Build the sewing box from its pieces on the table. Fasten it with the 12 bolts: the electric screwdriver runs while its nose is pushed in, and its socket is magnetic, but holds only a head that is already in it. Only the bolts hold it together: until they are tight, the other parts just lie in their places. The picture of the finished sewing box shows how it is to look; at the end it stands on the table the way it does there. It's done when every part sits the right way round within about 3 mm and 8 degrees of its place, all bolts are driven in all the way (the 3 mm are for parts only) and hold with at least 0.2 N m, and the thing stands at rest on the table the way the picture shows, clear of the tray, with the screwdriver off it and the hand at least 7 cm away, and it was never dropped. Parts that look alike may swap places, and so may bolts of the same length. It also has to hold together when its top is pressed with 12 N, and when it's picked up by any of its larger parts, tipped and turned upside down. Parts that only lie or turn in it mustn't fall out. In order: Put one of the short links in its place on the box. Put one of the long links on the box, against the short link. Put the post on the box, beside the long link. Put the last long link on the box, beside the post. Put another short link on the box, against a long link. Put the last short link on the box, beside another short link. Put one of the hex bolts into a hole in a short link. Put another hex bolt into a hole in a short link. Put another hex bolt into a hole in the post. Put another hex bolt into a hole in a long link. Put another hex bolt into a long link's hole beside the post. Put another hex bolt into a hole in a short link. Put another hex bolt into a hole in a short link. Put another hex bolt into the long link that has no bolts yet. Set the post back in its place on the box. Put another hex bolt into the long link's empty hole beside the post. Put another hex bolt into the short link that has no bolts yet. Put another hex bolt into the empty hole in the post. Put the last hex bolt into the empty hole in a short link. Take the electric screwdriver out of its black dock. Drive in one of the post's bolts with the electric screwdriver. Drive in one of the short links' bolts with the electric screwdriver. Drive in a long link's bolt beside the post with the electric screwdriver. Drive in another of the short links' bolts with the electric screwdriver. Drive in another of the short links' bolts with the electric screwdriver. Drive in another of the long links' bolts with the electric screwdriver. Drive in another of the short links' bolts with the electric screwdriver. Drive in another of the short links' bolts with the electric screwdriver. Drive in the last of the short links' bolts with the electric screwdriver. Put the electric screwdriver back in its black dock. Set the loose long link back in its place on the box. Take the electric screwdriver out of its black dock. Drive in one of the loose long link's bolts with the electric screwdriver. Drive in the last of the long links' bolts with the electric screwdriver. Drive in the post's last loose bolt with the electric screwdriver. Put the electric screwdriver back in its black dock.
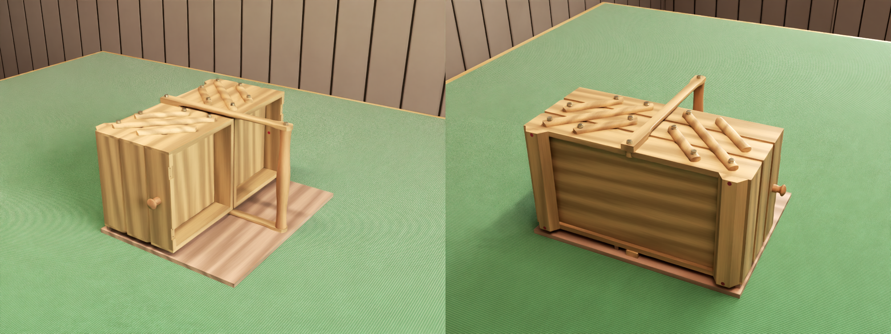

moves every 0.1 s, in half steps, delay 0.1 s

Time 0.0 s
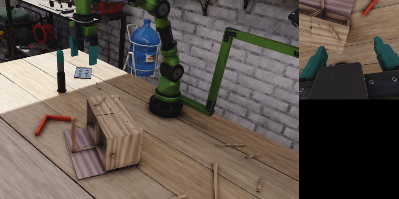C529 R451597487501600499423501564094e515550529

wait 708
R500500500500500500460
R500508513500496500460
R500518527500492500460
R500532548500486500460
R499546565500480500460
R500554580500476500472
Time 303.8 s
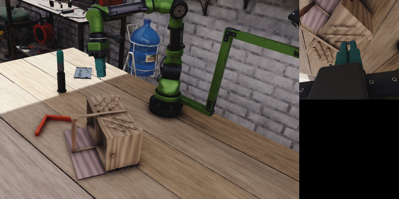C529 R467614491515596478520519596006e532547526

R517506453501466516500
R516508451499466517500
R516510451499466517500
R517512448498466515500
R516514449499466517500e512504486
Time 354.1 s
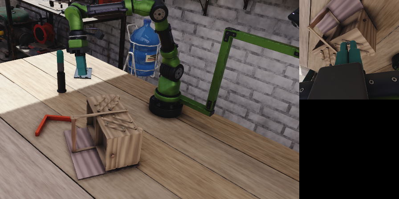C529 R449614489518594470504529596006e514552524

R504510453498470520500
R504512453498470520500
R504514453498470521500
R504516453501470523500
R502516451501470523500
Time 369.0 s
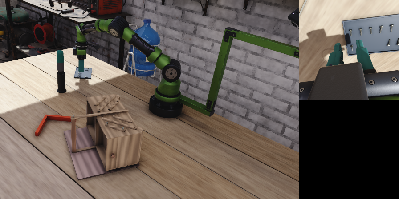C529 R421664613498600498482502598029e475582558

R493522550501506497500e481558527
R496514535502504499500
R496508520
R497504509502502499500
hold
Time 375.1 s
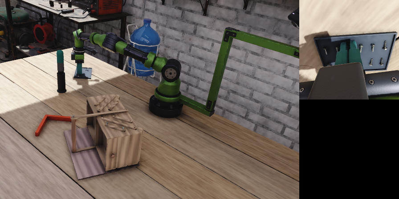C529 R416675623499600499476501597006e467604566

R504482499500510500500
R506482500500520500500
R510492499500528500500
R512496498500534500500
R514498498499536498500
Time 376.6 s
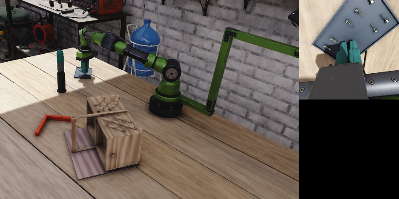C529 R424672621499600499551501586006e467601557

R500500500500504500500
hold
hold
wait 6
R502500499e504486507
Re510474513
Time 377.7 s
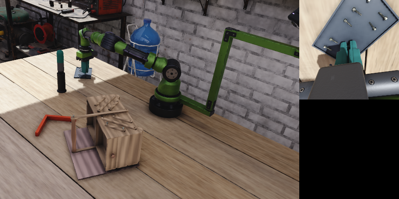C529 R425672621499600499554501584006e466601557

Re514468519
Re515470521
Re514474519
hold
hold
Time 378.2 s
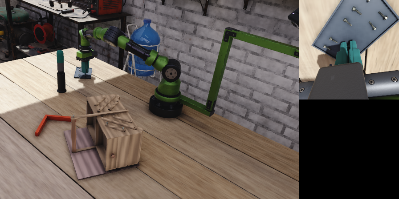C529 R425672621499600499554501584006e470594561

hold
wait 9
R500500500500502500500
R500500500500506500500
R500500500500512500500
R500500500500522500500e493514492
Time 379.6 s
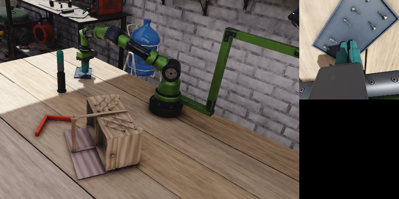C529 R425672621499600499556501583006e470593561

R500500500500530500500
R500500500500534500500
R500500500500538500500
R500502500500538500500
R498500501500538500500
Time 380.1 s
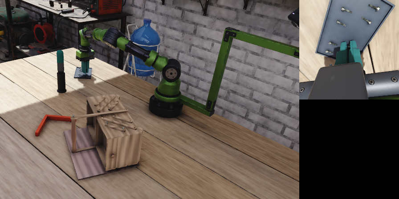C529 R425672621499600499576501565006e469596559

R498500501500538500500
R500500500500538500500
R502500499500538500500
R502500499500538500500e493514492
R500500500500536500500
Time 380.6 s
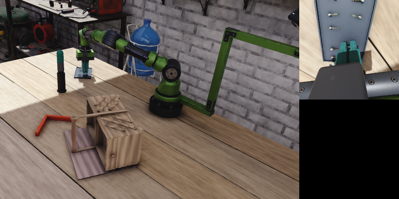C529 R425672621499600500594501534006e468598558

R500500500500536500500
R500500500500538500500
R500502500500538500500
R500500500500538500500
R500500500500538500500
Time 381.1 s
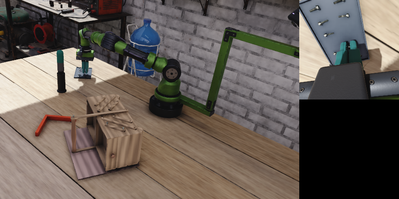C529 R425672621499600500600501500006e466601557

R500500500500536500500
R501500502500536500500
R498500501500538500500
R500502500500538500500e496516495
R500502500500538500500
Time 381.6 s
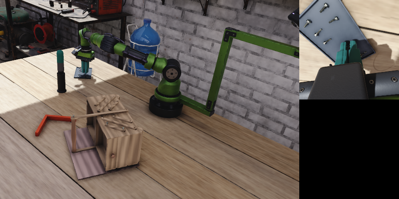C529 R425672621499600500594500466006e466603556

R500500500500538500500
R500500500500538500500
R500500500500536500500
R500500500500536500500
R499500498500538500500
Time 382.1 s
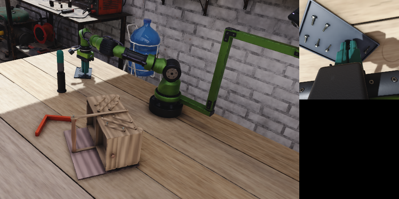C529 R425672621500600500576500435006e465606555

R500500500500538500500
R500502500500538500500
R500502500500538500500
R500502500500536500500
R500502500500536500500
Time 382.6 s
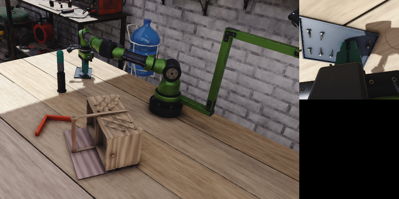C529 R424672621500600500549500413006e465609555

R501502502500536500500
R501504502500532500500
R500504500500528500500
R499504498500520500500
R500506500500514500500
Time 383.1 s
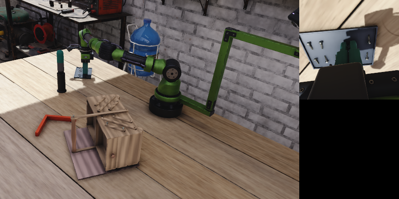C529 R425673622500600500520500402006e464611555

R500510500
R500514500
R500510500
hold
hold
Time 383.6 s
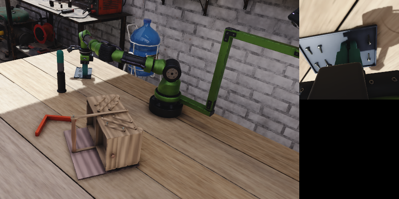C529 R424675621500600500514500401006e464612555

hold
hold
hold
hold
R500502500500500500514
R500502500500500500506
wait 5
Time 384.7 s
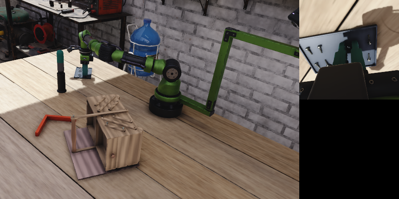C529 R424675621500600500514500401012e464612555

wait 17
Re503484501
Re506464506
Re510454512
Re510456513
Re514458517
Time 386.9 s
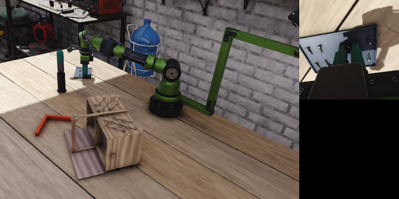C529 R424675621500600500514500401012e465606556

Re514460519
Re515462521
Re514468519
R500500500
hold
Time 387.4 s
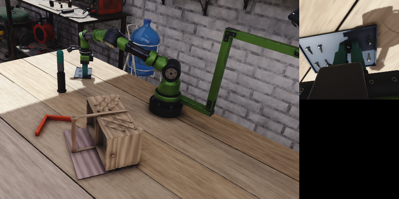C529 R424675621500600500514500401012e469596561

hold
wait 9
R500492500501500502500
R500482500500500506517
R500480500498500515500
R500486500496500526500e511470488
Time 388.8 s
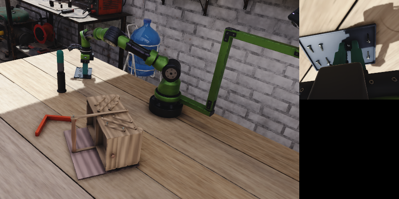C529 R424673621497600500514500401012e469594561

R502490499496500533500
R501492502494500535500e515468495
R501494502494500535500e513474500
R503494501494500535500e511480501
R502494499495500537500e509484503
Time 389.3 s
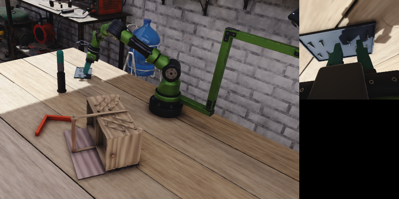C529 R425670621466594495514500401029e473586559

R503492501495500537500e508488506
R503492501494500535500e505494509
R504492499494500535500e504498511
R504492499494500535500e500504515
R502492499495500537500e499510517
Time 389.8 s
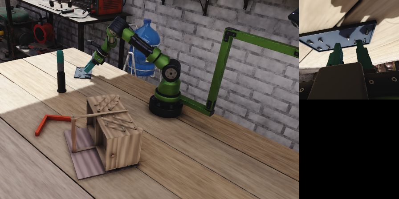C529 R425668621437577491514499401029e475583561

R503494501494500535500e496516520
R504494501496500533500e494520521
R504494501496500528500e493524517
R503494501497500524500e491526511
R503498501497500518500e490524507
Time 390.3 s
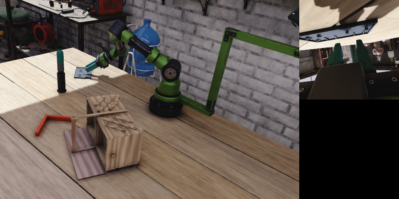C529 R426666622417555489513499401029e474588566

R502498499498500513500e493518504
hold
hold
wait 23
R500502500500500500483
R495510497500502500500e491516492
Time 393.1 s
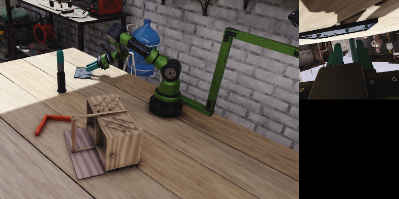C529 R427666622413548488513499401029e472591567

R491518497500504500500e485526484
R489518497500504500500e485528484
R491516499e487526485
R494512500500502500500
R496510499e490522488
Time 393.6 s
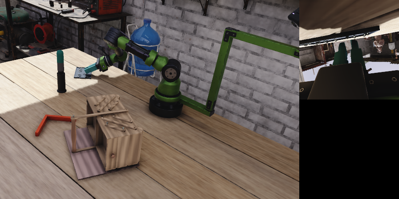C529 R425670621413548490511499401012e469597564

R496508499
R496508499e491524490
R498508501e490526488
R497508499
hold
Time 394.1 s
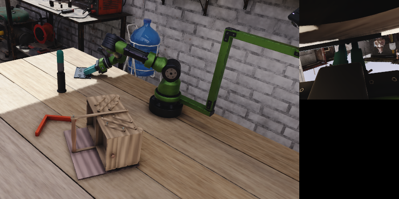C529 R424672621413548490510499401012e467603561

hold
R502504499500500500488
hold
hold
hold
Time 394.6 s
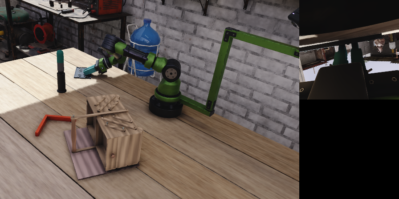C529 R423672621412547491510500401012e467604561

hold
hold
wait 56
R501490497
R501472496e502484487
R500458473498490494500
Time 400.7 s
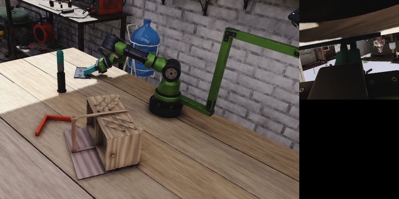C529 R424670621413548491510499401006e467603561

R501458441495478489500
R500460420492470488500
R501464410491466486500
R505468408493464485500
R510470411494462487500e516460472
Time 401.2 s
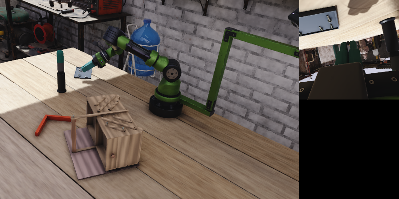C529 R424660603422555469532492406006e469592554

R511470415496462489500
R510470419496462489500
R513468421497462490500
R515470420500462492500
R517470421500462492500
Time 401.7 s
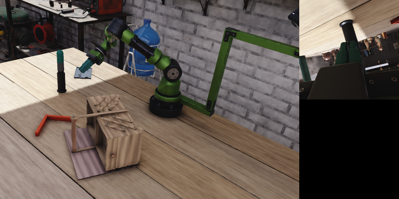C529 R427652581443561445560486421006e474581547

R518472423500460492500
R520472424502460493500
R521472426503462495500
R522472428503462495500
R523472432503462497500
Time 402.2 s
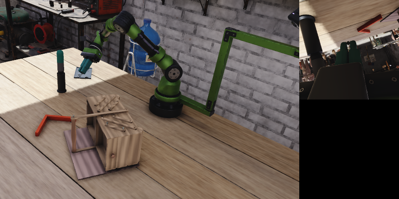C529 R432644560469565430583482447006e482571540

R525472433504462499500e526476475
R526474435504462499500
R525474438506462498500
R523472440506462500500
R526472442505462503500
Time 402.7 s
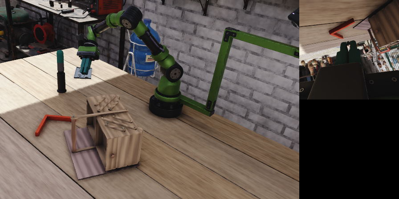C529 R439637543496569428596483478006e489565534

R528474443505462503500
R528474443505462503500
R526474444506462505500
R528474447506464506500
R531476451506464506500
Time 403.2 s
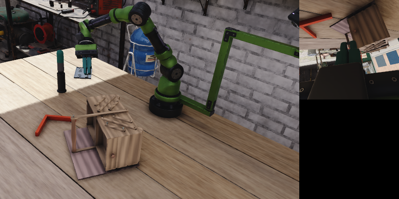C529 R447630528517573434598487512006e498559530

R531476451506464506500
R530478449506464506500
R529478451505464509500
R529478453505462509500
R530476455505464511500
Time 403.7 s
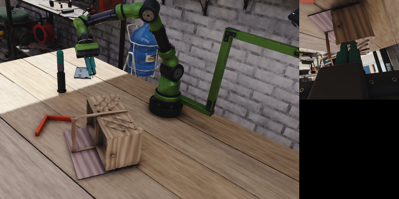C529 R455624515532578447590493543006e507554528

R531478457505464511500
R529480459506464513500
R529480459508466512500
R529480459508466512500
R530484461506466513500
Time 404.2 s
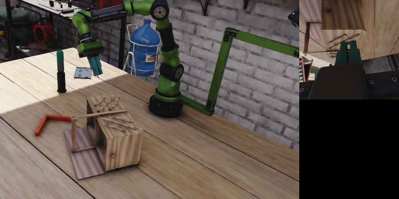C529 R463618503538585464572498570006e516550527

R529486464505466515500
R528486462505466515500
R528490462505466515500
R528492462503466516500
R530496461501466516500
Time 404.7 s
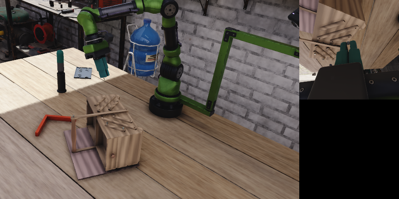C529 R471615493534592480546502589006e523548528

R528498462501466516500
R528500462501466516500
R528500462501466516500
R529500459499466517500
R527502458497466518500
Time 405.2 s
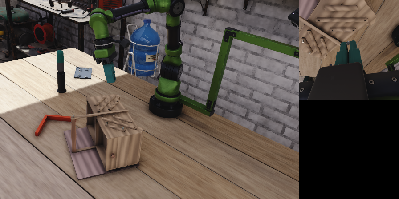C529 R478614483524597490515506599006e529547530

R527506458497466518500
R527506458497468518500
R529508459495468518500
R529512459495468518500
R531516457495468518500
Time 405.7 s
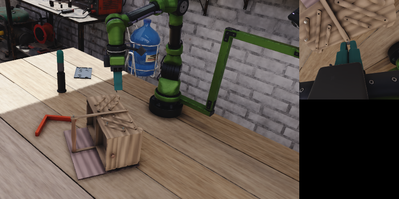C529 R486616472510599492483509598006e533546531

R530516455493468519500
R530516455493468519500
R528516456494468521500
R531518457494468521500
R531516457494468521500
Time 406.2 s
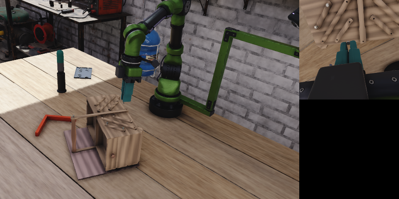C529 R494621460494599488453508588006e536545532

R532516456494470521500
R532514456492470521500
R529514459493472519500
R524512463493474517500
R519520473494480514500
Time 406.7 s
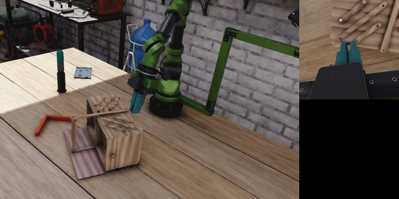C529 R502625449481596479430502571006e538545531

R515526481495486510500
R507528489497492505500
R503524497
R501516502
hold
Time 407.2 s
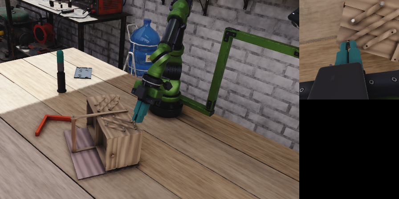C529 R505631446477594474424499565006e538546529

hold
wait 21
R501502497
R501504497
R501506497
R501506497
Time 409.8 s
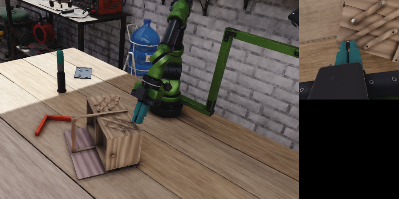C529 R505632445477594474424499565006e538546528

R500504500
R500502500
R500502500
R500504500
hold
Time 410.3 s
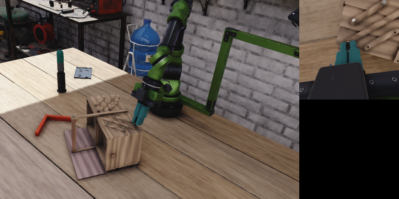C529 R505633445477594474424499565006e538546528

R498504501
hold
R500504500
hold
R500504500
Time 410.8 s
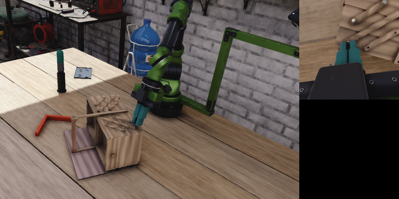C529 R505634445477594474424499565006e538546527

hold
R500502500
hold
hold
hold
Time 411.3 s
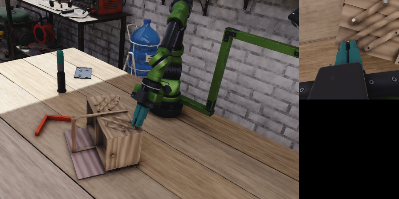C529 R505634445477594474424499565006e538546527

hold
hold
R500500500500500500514
R500500500500500500508
hold
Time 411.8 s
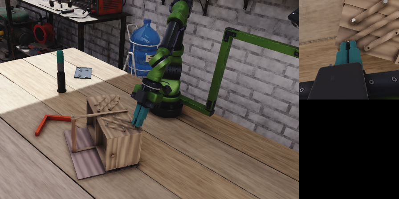C529 R505634445477594474424499565006e538546527

hold
hold
hold
hold
hold
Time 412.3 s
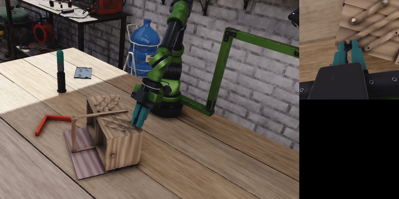C529 R505634445477594474424499565014e538546527

hold
hold
hold
hold
hold
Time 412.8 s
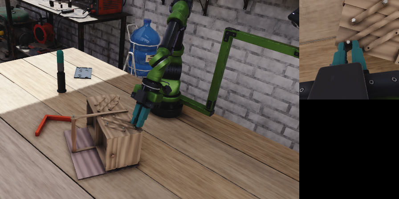C529 R505634445477594474424499565014e538546527

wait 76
R500496500
R501482502
R494466508500500500515
R475460529502502499500
R454460554502508499500
